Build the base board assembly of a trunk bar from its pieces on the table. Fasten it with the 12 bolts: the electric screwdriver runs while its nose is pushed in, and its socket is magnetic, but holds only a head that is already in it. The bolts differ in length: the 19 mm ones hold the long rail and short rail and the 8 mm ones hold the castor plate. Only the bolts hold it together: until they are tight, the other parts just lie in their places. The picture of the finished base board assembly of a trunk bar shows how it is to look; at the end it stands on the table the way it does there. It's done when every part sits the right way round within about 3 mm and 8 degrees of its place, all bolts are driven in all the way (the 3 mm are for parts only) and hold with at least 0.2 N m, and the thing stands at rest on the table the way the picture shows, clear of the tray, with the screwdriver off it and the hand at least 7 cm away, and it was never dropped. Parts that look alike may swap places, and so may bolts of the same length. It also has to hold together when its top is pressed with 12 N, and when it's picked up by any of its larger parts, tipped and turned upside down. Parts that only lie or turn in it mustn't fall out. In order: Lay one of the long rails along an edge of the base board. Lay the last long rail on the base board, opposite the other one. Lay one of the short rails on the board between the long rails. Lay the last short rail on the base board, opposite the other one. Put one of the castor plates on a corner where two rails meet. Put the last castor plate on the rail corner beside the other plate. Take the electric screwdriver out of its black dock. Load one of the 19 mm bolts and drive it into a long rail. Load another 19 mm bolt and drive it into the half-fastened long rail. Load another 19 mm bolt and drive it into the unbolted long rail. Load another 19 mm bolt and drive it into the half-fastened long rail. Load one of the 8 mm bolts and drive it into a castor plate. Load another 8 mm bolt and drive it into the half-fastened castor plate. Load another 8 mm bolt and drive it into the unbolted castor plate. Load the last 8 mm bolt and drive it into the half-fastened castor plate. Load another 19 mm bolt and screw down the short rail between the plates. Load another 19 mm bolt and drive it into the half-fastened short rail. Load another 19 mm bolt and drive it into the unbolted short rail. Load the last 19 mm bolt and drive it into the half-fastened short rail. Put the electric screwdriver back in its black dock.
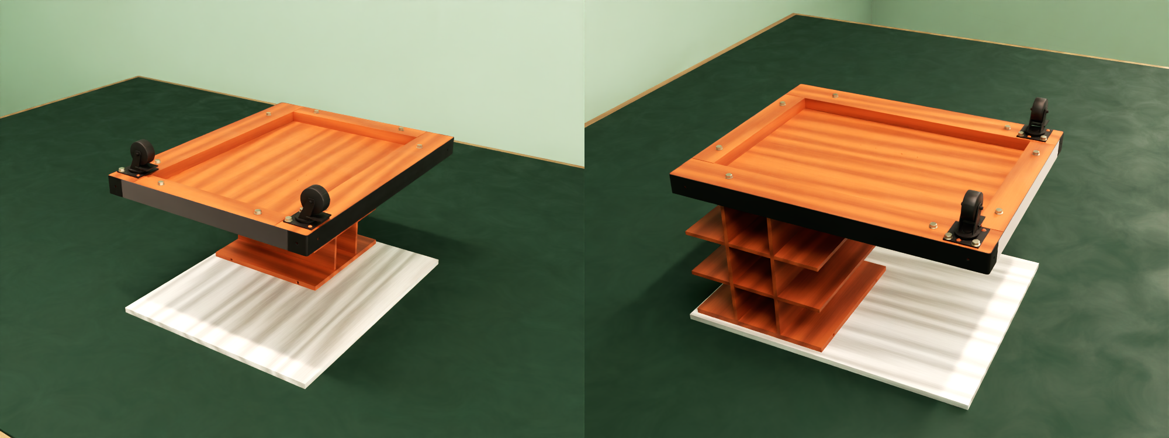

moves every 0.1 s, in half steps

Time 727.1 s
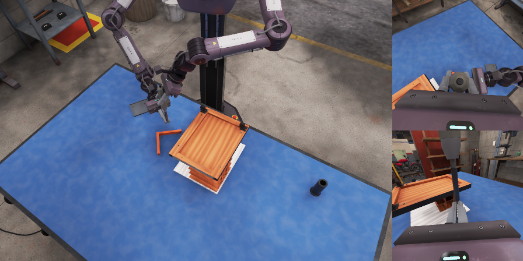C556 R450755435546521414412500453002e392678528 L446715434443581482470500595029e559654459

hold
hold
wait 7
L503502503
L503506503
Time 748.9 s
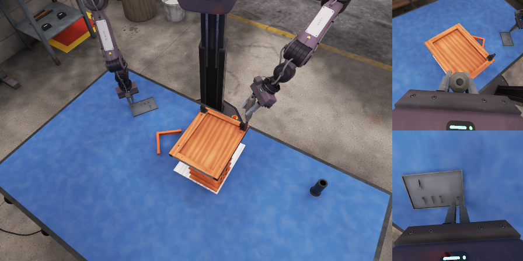C556 R389793498499600500409499459007e377657533 L535719422443580482470500595029e617640493

L497498503
L498498499
L501496498
L502496499
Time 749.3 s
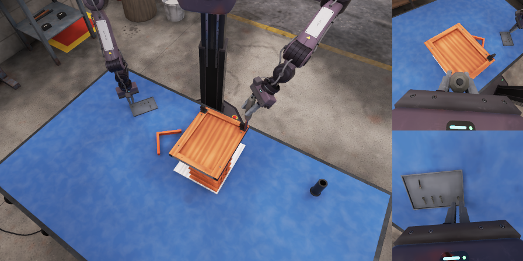C556 R389793498499600500409499459007e377657533 L535719421443581483470499595029e617641492

L504496501
L505496504498500499500
L503498505
L501500504
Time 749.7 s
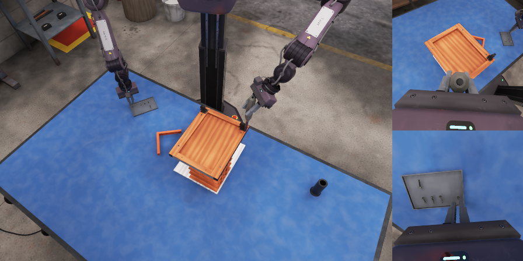C556 R389793498499600500409499459007e377657533 L536719422443580483470500595029e617640492

L499500502
L499498502
hold
hold
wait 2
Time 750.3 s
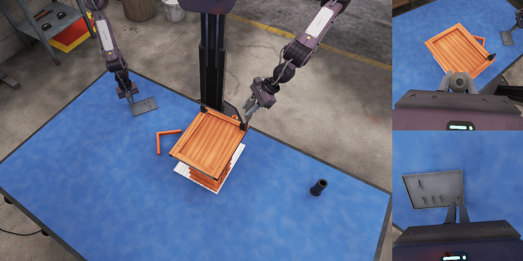C556 R389793498499600500409499459007e377657533 L535719422444581483470500595029e617641492

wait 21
L501502502
L501508502
L501512502
L501512502
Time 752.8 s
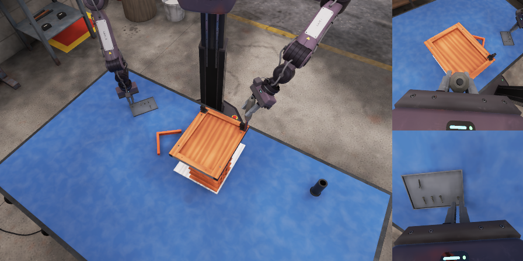C556 R389793498499600500409499459007e377657533 L535720422443581483470500595029e617641492

hold
hold
L501508502
L501510502
